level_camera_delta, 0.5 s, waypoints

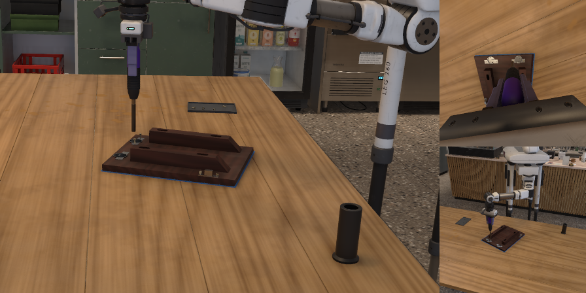R -190 384 1735, 1 100 0, 1 0 100, 31. Base. Camera 591, 1 31 95, 100 -5 0

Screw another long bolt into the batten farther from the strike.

R491515506496500491469
